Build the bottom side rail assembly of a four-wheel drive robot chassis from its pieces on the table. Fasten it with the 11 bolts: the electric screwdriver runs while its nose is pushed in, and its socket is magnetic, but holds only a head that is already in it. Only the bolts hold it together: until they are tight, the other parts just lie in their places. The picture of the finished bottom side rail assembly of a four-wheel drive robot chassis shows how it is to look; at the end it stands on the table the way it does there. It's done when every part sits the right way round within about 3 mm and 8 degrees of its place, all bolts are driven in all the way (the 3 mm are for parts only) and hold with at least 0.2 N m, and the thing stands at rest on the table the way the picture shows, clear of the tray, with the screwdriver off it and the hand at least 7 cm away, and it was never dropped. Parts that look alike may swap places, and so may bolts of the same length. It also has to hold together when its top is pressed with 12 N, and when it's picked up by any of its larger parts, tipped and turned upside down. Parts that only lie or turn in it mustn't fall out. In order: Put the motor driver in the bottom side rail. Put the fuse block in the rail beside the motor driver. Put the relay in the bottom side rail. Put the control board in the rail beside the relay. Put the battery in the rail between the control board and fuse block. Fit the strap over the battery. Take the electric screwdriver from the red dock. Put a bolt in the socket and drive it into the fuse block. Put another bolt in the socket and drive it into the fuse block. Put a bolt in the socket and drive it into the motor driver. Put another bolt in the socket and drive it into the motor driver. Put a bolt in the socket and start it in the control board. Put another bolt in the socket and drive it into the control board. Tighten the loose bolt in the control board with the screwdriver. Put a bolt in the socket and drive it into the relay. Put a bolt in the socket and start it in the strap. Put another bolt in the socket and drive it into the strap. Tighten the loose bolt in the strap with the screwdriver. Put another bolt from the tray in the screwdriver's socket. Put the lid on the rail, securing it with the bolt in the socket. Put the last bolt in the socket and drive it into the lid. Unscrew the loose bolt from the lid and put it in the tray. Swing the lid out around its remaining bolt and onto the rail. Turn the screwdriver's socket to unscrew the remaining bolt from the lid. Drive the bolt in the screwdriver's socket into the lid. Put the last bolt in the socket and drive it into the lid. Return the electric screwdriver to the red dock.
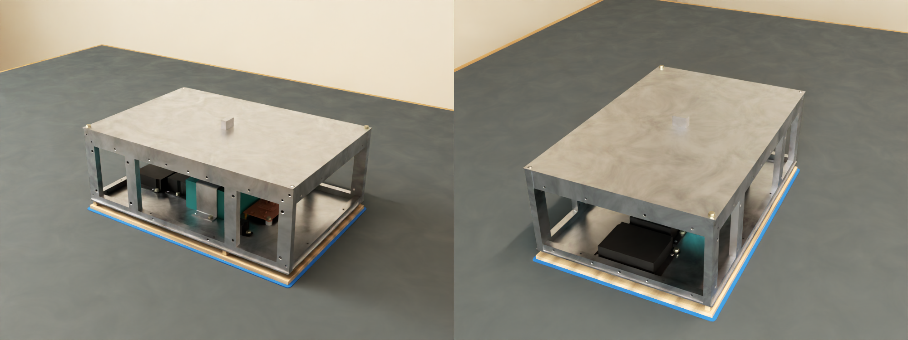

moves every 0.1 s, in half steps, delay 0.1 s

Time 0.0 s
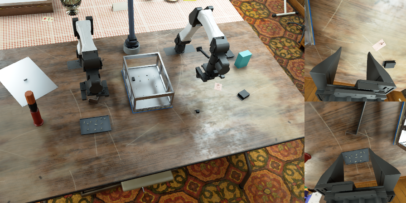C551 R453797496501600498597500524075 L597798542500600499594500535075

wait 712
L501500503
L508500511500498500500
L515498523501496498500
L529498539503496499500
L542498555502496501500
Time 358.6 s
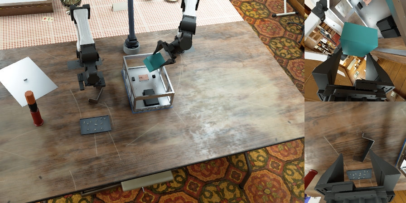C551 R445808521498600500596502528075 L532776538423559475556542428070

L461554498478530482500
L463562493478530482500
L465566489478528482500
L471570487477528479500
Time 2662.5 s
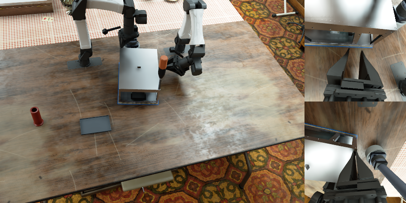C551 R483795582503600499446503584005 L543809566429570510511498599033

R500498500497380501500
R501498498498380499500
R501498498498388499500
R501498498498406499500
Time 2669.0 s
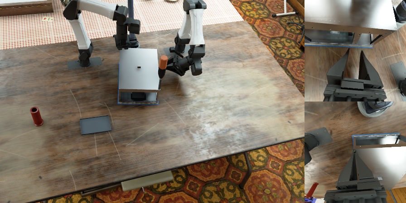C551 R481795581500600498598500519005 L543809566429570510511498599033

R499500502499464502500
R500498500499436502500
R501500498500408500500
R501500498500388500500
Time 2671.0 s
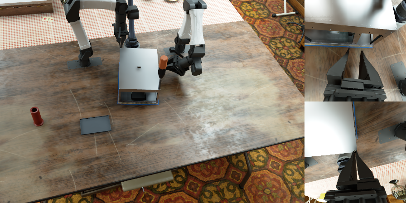C551 R482795583502600501401502485005 L543809566429570510511498599033

hold
hold
hold
R500498496498512499500
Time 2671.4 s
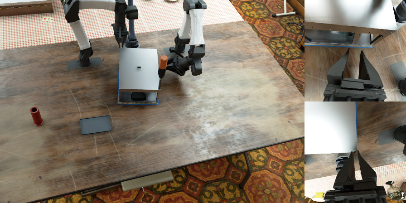C551 R482795583502600501402502481014 L543809566429570510511498599033

R500498496498534499500
R500498496498564499500
R499500497498592499500
R499500497500610500500
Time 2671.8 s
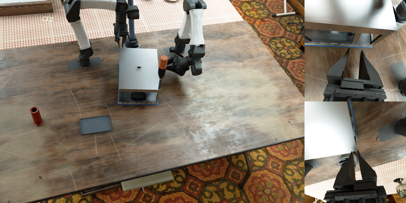C551 R482794583502600501400502495014 L543809566429570510511498599033

R501500498500618500500
R501502498500620500500
R500502500500620500500
R500502500500618500500
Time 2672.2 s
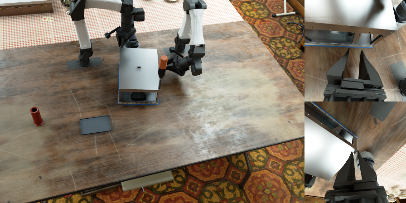C551 R482795582502600499428502570014 L543809566429570510511498599033

R500502500500616500500
R499502497498618499500
R499500497498620499500
R498500499500618500500
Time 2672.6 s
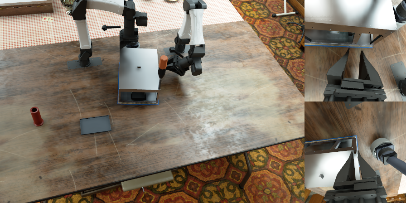C551 R482795581501600498498502600014 L543809566429570510511498599033

R498500499501618498500
R498500499500620500500
R498502499500620500500
R498502499500606500500
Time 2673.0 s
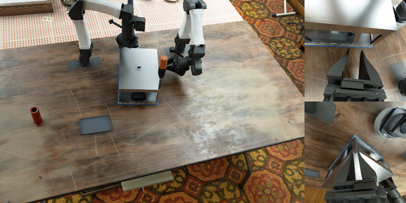C551 R481795581500600497569502572014 L543809566429570510511498599033

R496502498500582500500
R498500499500554500500
hold
hold
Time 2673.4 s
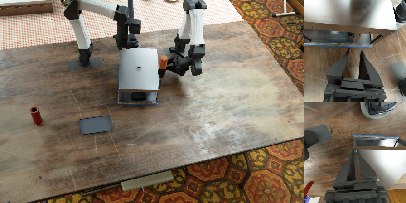C551 R481795581500600498597501523014 L543809566429570510511498599033

R497500501500502500500
hold
R498500499
hold
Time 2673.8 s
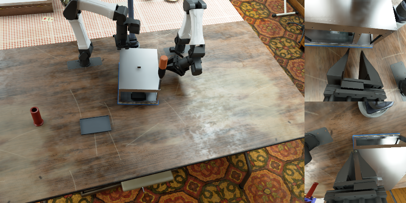C551 R481795581500600498598501520014 L543809566429570510511498599033

hold
hold
hold
hold
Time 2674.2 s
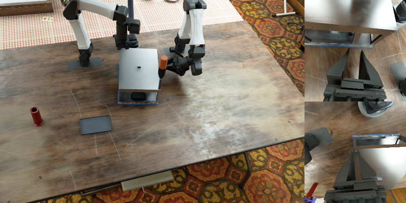C551 R481795581500600498598501520014 L543809566429570510511498599033

hold
hold
hold
hold
